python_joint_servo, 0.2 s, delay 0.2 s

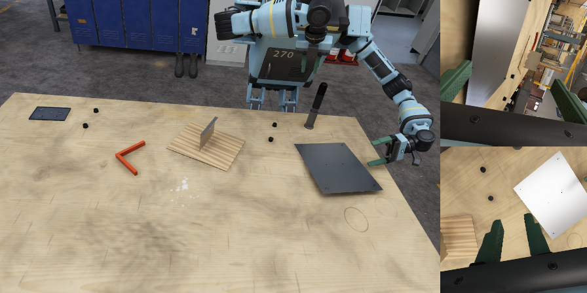R joints 129 21 -76 87 -65 102 -90, 464 -46 381, -15 18 -97, 30 95 13, 30. L joints 67 47 -46 61 135 -75 -8, 563 286 83, 13 -94 -31, 4 -30 95, 110. Torso joints 418. Base. Camera 1443 -430 837, -75 8 -65, 2 100 10
right.servo_j([2.259, 0.365, -1.326, 1.520, -1.134, 1.783, -1.566])
right.gripper.move(0.030)
left.servo_j([1.162, 0.814, -0.803, 1.062, 2.354, -1.310, -0.133])
left.gripper.move(0.110)
torso.move(0.418)
base.move(0.000, 0.000, 0.000)

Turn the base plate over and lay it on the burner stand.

right.servo_j([2.195, 0.476, -1.339, 1.476, -1.057, 1.692, -1.475])
left.servo_j([1.164, 0.815, -0.799, 1.067, 2.348, -1.310, -0.127])
torso.move(0.414)
